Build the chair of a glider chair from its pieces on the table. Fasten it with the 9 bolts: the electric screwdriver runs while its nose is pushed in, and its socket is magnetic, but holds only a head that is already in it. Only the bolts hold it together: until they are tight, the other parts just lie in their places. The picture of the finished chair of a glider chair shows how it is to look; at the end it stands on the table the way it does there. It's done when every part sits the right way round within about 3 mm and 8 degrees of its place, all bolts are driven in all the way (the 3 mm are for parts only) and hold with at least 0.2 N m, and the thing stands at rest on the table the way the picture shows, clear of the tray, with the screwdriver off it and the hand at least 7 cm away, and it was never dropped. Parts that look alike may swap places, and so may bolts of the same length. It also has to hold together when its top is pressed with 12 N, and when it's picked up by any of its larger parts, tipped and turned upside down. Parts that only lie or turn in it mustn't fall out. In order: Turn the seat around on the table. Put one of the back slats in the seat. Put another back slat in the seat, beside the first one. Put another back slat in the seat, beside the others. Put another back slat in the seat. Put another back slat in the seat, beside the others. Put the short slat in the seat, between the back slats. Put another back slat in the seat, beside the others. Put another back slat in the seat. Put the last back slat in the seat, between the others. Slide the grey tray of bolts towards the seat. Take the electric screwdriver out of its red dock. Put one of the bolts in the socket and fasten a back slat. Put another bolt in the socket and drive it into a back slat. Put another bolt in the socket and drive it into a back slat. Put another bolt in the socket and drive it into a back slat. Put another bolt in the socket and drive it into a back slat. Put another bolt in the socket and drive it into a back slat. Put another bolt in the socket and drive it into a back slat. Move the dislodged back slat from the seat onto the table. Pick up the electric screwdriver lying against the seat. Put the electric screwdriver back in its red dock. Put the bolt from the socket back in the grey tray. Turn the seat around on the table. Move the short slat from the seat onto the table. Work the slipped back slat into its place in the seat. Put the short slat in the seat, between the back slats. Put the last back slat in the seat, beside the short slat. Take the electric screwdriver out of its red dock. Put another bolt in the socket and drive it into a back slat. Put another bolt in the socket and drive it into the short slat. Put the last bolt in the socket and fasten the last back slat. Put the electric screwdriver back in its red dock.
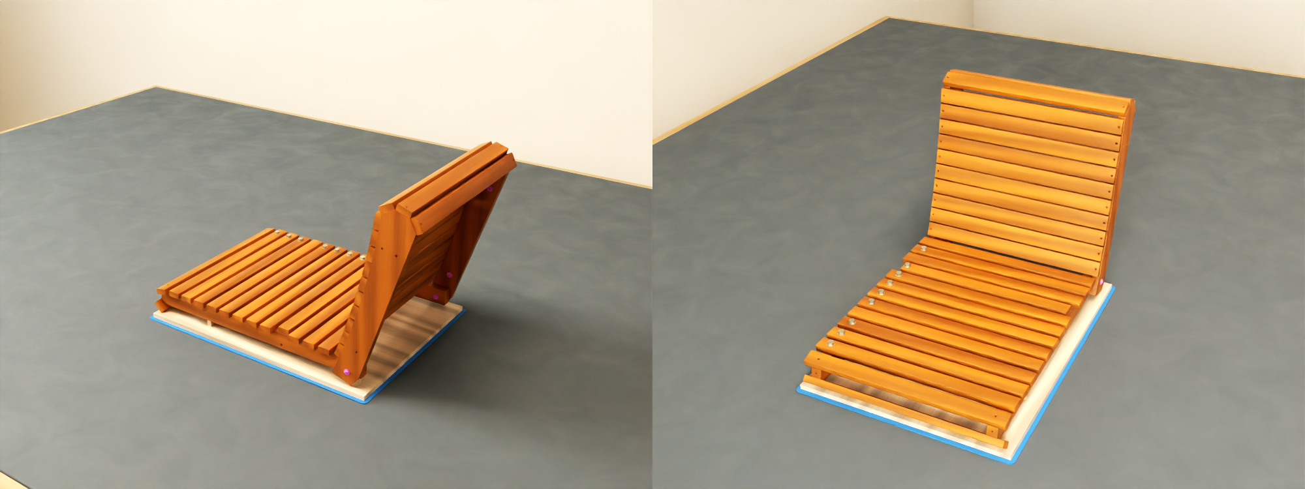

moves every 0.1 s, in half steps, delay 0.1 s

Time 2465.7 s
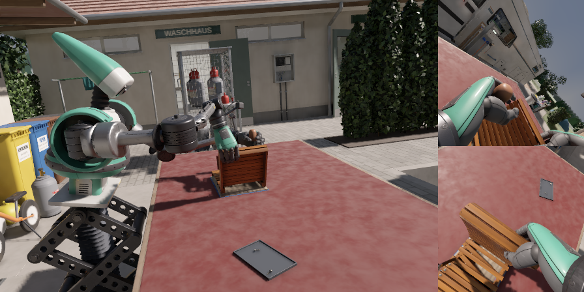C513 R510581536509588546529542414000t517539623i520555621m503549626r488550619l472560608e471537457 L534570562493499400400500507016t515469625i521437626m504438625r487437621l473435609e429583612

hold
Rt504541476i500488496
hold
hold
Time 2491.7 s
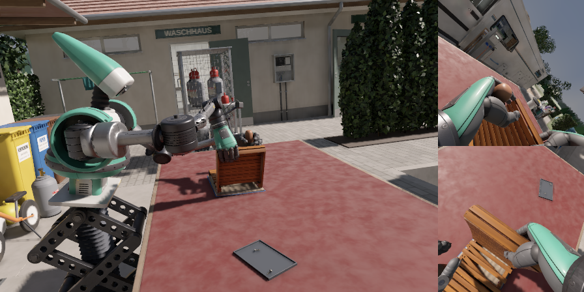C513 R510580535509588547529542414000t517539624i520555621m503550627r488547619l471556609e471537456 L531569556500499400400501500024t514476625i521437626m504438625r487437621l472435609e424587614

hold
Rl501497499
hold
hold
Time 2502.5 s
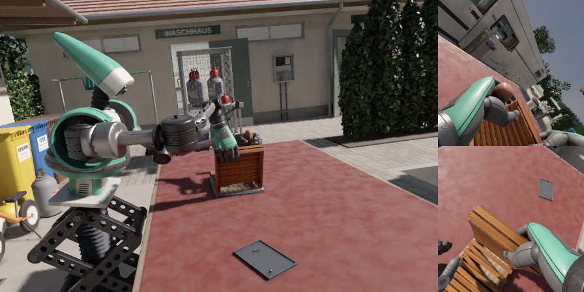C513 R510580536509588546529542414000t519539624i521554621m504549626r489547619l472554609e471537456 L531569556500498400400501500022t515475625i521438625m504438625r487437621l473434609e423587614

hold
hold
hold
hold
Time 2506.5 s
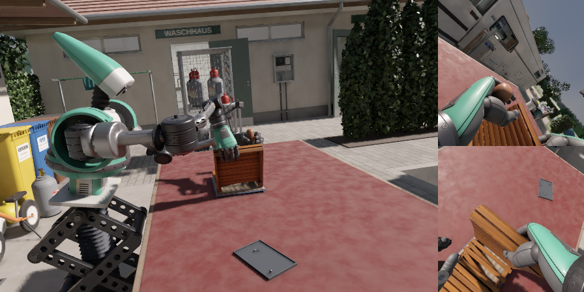C513 R510580535510588547528542414000t519540624i521555621m504549626r489546619l472553609e471537456 L532568554500498400400501500020t514473625i521438625m504438625r487437621l472433609e425587613

Rl500499500
Rm501484491
Rm502486492 L497492491
Rl501498499
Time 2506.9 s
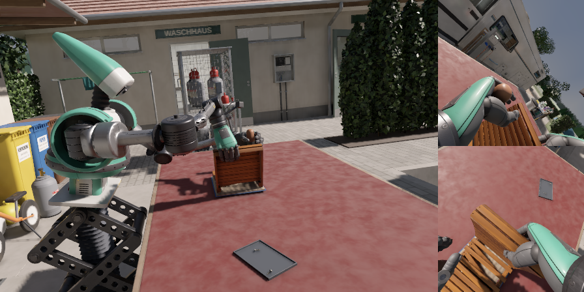C513 R510580535510588547528543414000t519541623i521555622m503548626r488547620l472553609e471537456 L532568554500497400400501500021t514474625i521438625m504438625r487437621l472433609e425587613

hold
hold
hold
Rl500501500
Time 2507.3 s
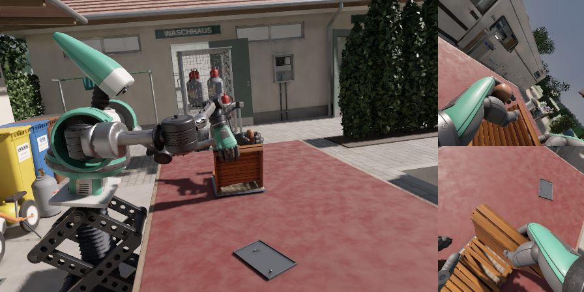C513 R510580536509588547528543414000t519541623i522555622m504549626r488547620l473552608e471537456 L532568554500497400400501500021t514474625i521438625m504438625r487437621l472433609e425587613

hold
Rl500500501
hold
Rl500499500 L498494489
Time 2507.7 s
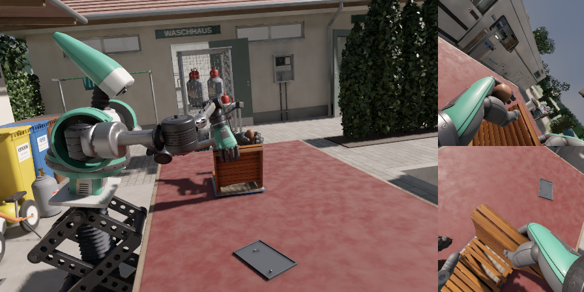C513 R510580535509588547528543414000t519541623i522556622m504548626r488547620l473553609e471537456 L532568554500497400400501500021t514474625i521438625m504438625r487437621l472434609e425587613

Rl501498499 L497494486
L498494484
L498494484
Rm501488492 L497492483
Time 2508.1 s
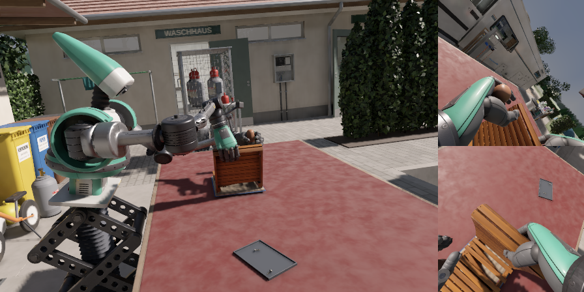C513 R510580535509588546528542414000t519541623i522556622m504548626r488547620l473551608e471537456 L532568554500498400400501500020t514473625i521438625m504438625r487437621l472434609e425586613

Rm501486492 L497494483
hold
hold
L496494488
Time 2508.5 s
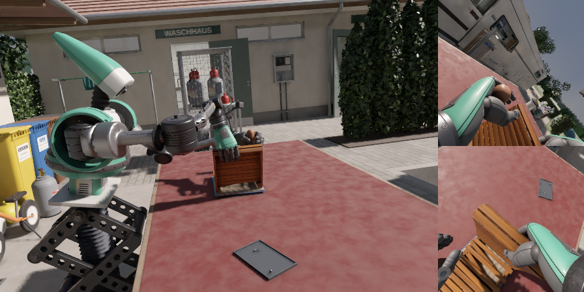C513 R510580535510588546528542414000t519542623i521556622m504548625r488547620l473551608e471537456 L532568553500498400400501500020t515473625i521438625m504438625r487437621l472434609e425586613

hold
hold
hold
Ri499486495l499500500
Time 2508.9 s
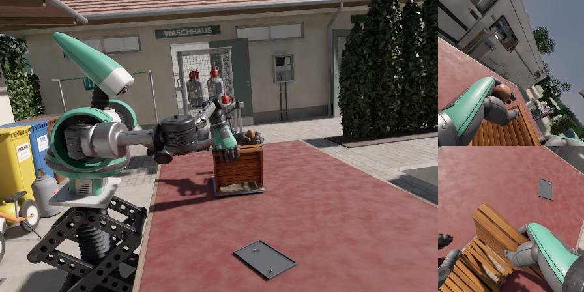C513 R510580535510588547528543414000t519541623i521556622m504548625r488547620l473551608e471537456 L532567553500498400400501500018t515471625i521438625m504438625r487437621l472433609e426586613

Rm501487493
hold
Rm501487493l501500500
hold
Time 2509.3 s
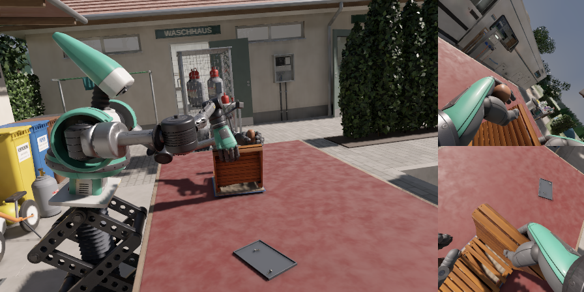C513 R510580535509588547528543414000t520541623i522556622m505548625r489547620l472551608e471537456 L532567553500498400400501500018t515471625i521438625m504438625r487437621l472434609e426586613

hold
hold
hold
hold
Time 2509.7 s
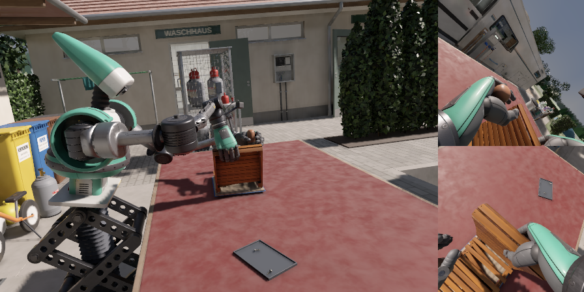C513 R510580535509588547527543414000t520541623i522556622m504548625r489547620l474551608e471537456 L532567553500498400400501500018t515471625i521438625m504438625r487437621l472433609e426586613

hold
hold
hold
hold
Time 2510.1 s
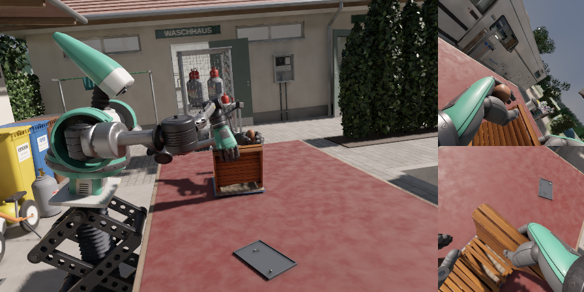C513 R510580535509588547527543414000t520541623i522556622m504548625r489547620l474551608e471537456 L532567553500498400400501500018t515471625i521438625m504438625r487437621l473433609e426586613

Ri498486494
Rm501488494
hold
hold
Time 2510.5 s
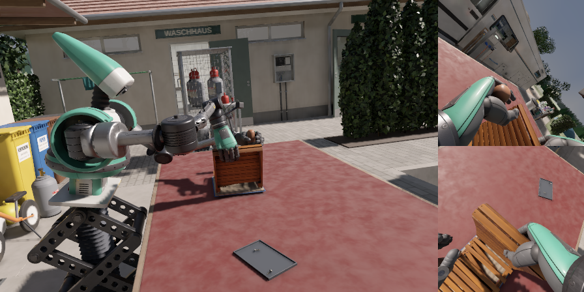C513 R510580535509588547528543414000t519541623i521556622m504548625r489547620l473551608e471537456 L532567553500498400400501500018t515471625i521438625m504438625r487437621l472434609e426586613

hold
Ri499487495
hold
hold
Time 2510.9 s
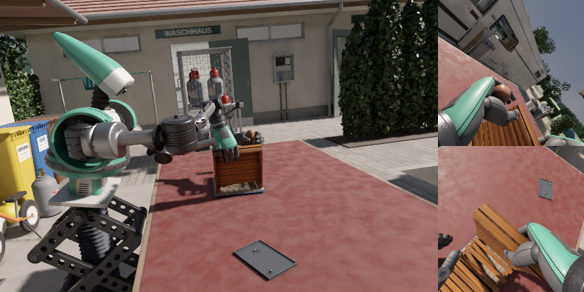C513 R510580535510588547528543414000t519541623i521555621m503548625r488547620l473551608e471537456 L532567553500498400400501500021t515474625i521438625m504438625r487437621l473434609e426586613

hold
hold
Rl499500500
hold
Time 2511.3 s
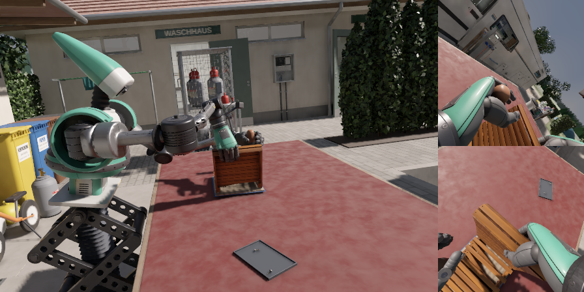C513 R510580535509588547528543414000t519541623i520556622m503548625r488547620l473551608e471537456 L532567553500498400400500500024t514477625i521438625m504438625r487437621l473434609e426586613

hold
hold
Rl501499500
hold
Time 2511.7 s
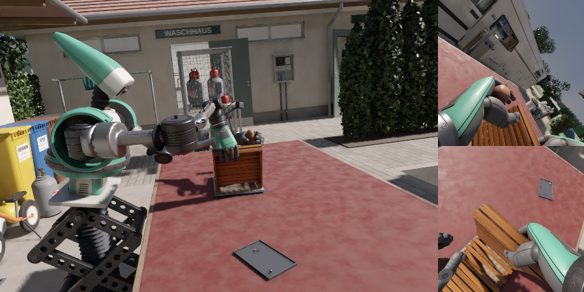C513 R510580535509588547528543414000t519541623i520555622m503548625r488547620l472551608e471537456 L532567553500498400400501500025t514478625i521438625m504438625r487437621l473434609e426586613

hold
L496496488
hold
hold
